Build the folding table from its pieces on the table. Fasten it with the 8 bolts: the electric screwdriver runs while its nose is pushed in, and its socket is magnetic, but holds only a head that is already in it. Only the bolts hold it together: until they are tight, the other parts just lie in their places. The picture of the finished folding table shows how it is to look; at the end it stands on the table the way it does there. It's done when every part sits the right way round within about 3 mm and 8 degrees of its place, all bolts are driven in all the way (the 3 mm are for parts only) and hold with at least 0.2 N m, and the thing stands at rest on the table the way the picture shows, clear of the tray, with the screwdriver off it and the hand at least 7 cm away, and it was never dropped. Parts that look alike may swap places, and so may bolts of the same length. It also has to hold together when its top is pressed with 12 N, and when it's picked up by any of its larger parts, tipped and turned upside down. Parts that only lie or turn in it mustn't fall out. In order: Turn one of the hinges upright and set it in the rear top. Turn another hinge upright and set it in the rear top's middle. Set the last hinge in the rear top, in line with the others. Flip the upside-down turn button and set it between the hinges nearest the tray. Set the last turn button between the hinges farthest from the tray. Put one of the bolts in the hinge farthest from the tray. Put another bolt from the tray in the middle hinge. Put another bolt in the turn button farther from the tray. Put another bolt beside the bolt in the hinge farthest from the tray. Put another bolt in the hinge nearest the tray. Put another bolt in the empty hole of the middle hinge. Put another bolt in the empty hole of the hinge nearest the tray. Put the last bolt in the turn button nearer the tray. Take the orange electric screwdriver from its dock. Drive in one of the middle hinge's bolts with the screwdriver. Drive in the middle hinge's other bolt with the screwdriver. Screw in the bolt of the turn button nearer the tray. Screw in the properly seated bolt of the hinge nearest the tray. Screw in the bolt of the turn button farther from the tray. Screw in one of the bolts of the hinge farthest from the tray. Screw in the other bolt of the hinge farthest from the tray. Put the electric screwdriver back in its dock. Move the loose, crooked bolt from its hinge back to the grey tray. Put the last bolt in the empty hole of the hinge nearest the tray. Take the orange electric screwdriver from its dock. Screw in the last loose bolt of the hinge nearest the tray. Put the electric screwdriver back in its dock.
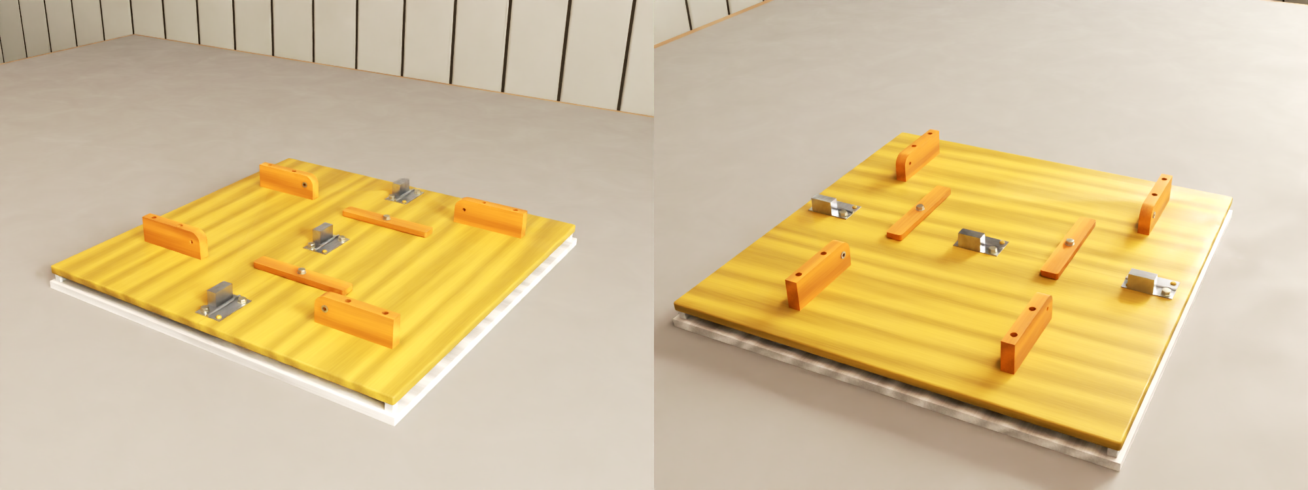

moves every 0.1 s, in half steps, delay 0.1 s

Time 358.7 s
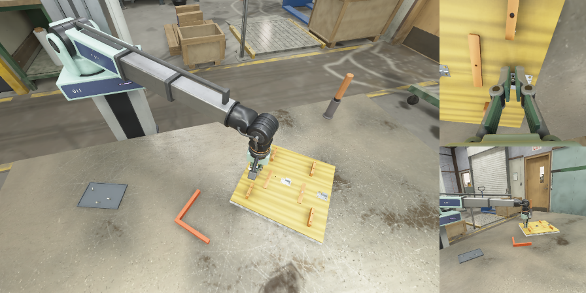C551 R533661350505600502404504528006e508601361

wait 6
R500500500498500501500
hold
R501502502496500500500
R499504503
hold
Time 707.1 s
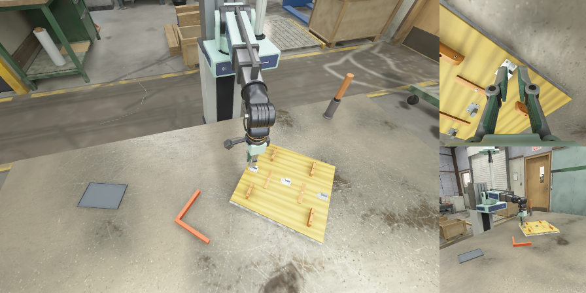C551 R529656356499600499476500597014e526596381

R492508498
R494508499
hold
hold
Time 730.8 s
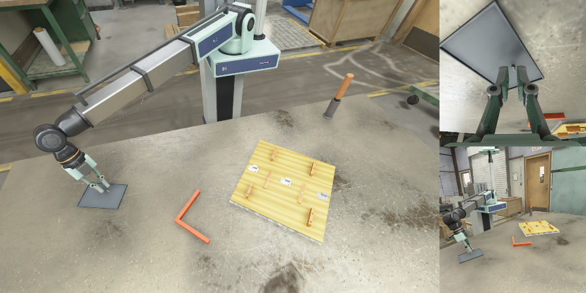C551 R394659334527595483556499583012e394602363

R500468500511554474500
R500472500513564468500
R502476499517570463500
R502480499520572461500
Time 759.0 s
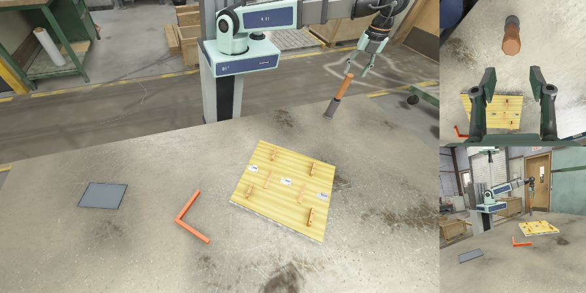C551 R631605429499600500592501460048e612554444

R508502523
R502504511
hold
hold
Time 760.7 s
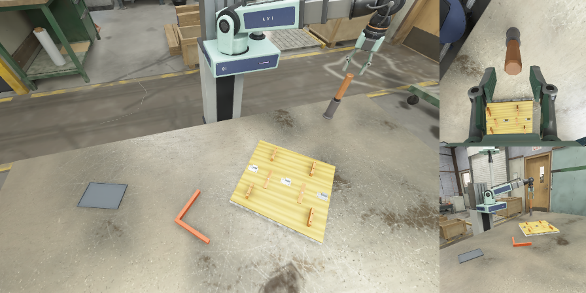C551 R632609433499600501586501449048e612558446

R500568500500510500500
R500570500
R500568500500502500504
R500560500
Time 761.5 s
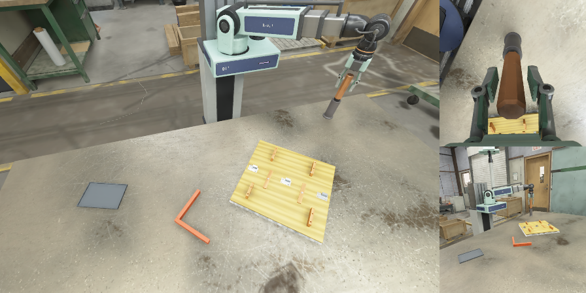C551 R633628433499600501583502444042e612573446

R500506500
hold
R500502500500500500468
R500500500
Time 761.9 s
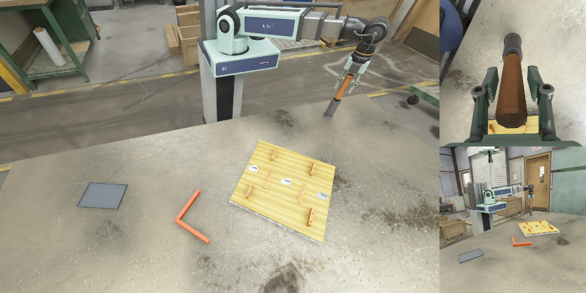C551 R633629433499600501583502444042e612574446

hold
hold
hold
hold
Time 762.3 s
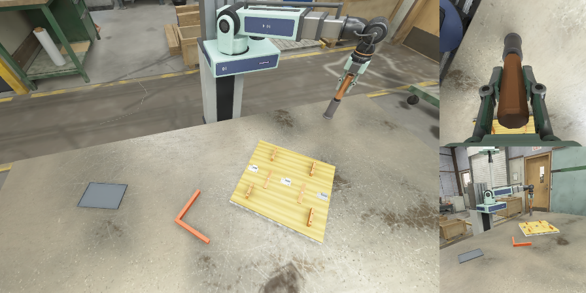C551 R633629433499600501583502444027e612574446

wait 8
R500494500
R500486500
R500468500
R500448500
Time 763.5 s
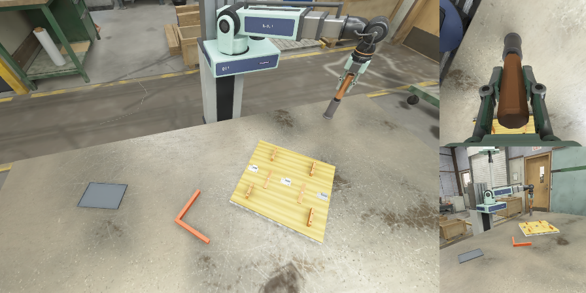C551 R633627433499600501583502444027e612572446

R500424500
R500408500
R497400499
R493400497
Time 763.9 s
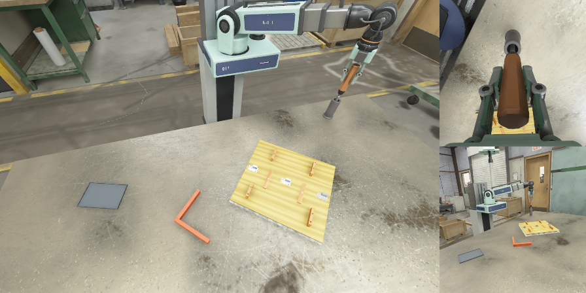C551 R633614433499600501583501444027e612561446

R481410486
R465422475
R442442459
R420462442
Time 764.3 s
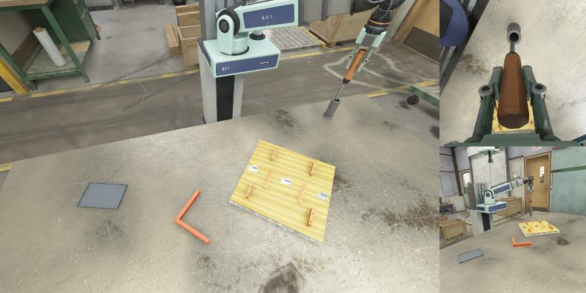C551 R628601430499600501583501444027e609551443

R402480430
R391494420
R387500418
R386504416
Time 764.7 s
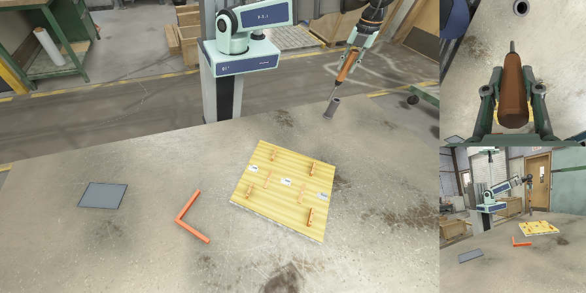C551 R612599418499600502583502444027e595549433

R385506417
R385508417
R385512417
R386514416
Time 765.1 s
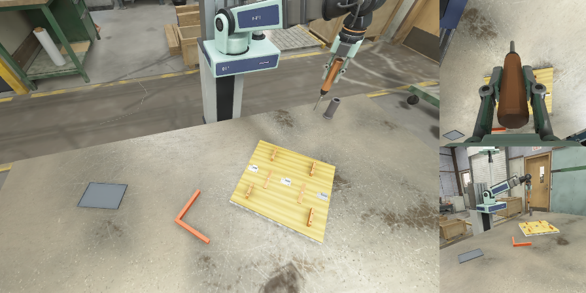C551 R593600404500600502583502444027e579550423

R386516416
R387520418
R387522418
R387524418
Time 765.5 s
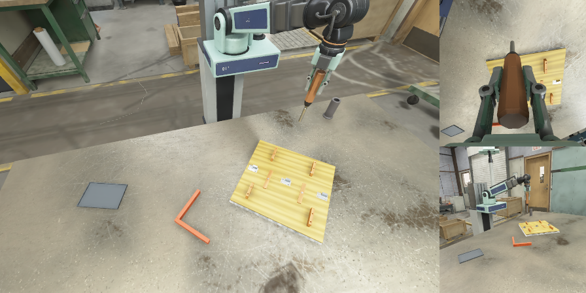C551 R575604391500600502583502444027e565553412

R387526418
R389528417
R389530417
R390532419
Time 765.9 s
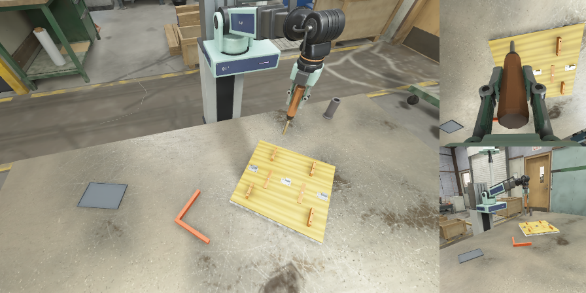C551 R557608378500600502583502444027e550557400

R389534420
R390538419
R396540424
R406542432
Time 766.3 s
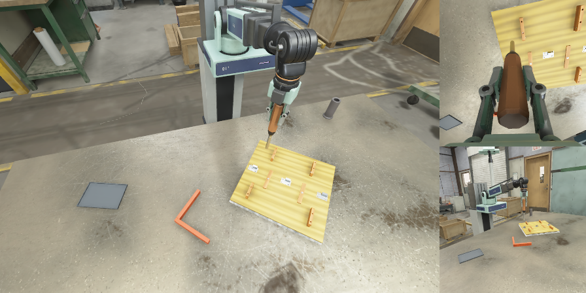C551 R539614365500600502583502444027e536561389

R426540448
R446534461
R468526476
R485516488
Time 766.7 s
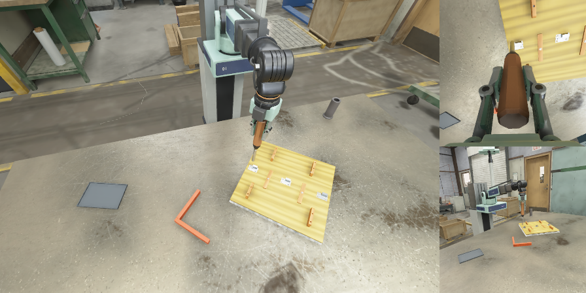C551 R529621357499600502583502444027e528566382

hold
R497502499
hold
hold
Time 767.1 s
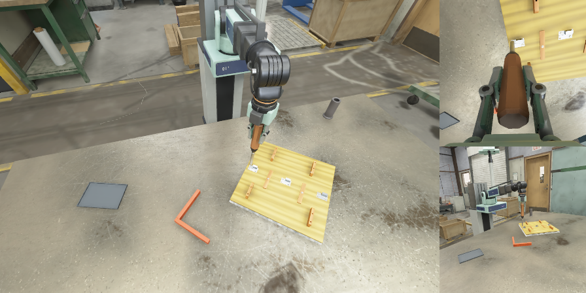C551 R528622357499600502583502444027e527567381

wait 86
R500500500
R503504501497500499500
R503508501494500499500
R504510502
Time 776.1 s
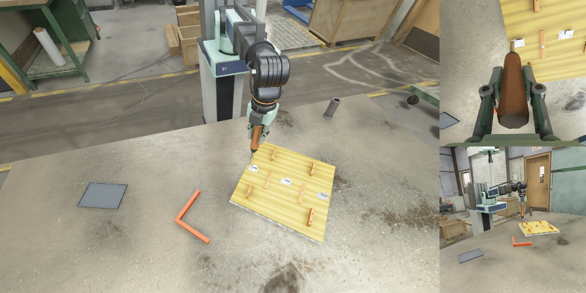C551 R528623357499600501583501444027e527568382

R502512503
R502510503
R502508503
hold
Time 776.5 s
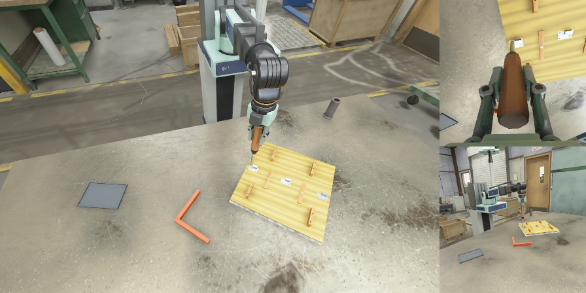C551 R529624357500600499583500444027e527569383

R503506501
R503504498
R502504496
R501504494
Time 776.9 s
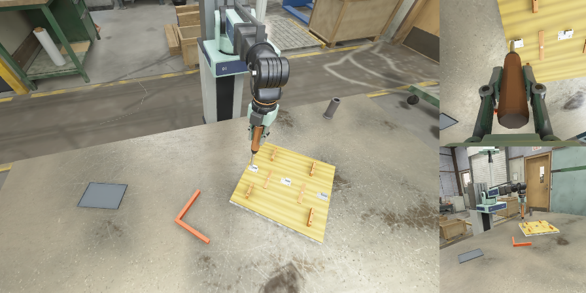C551 R529624357499600499583500444027e528569383

hold
R498504494
hold
R497502499
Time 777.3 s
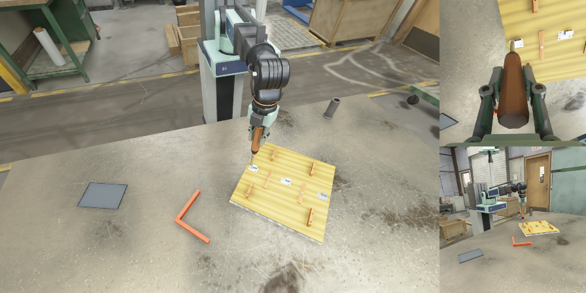C551 R529624356499600500583501444027e528569382

R497502502
hold
R495502503
hold
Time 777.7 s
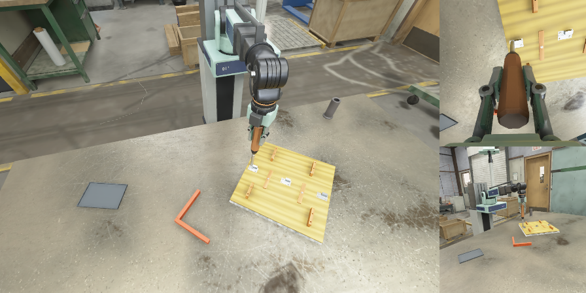C551 R528624357500600499583500444027e527569383

hold
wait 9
R499502498
hold
hold
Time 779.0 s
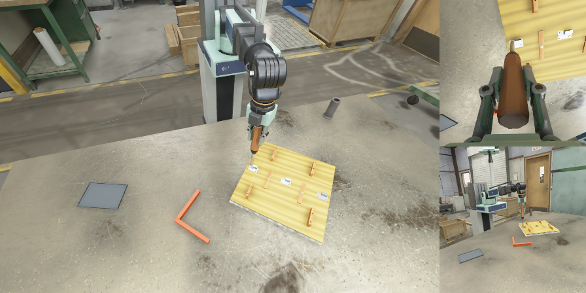C551 R528624357501600499583499444027e527569383

hold
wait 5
R498500501
hold
hold
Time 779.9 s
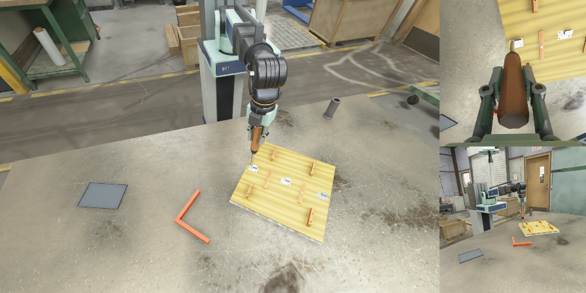C551 R528624357501600499583499444027e527569383

hold
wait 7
R500500500
R500502500
R502504499
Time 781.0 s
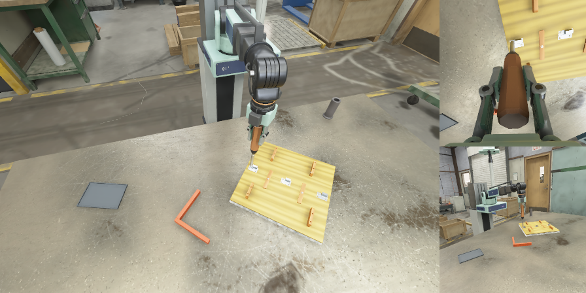C551 R528624357500600499583499444027e527569383

R500508500
R500510500
R500510500
hold
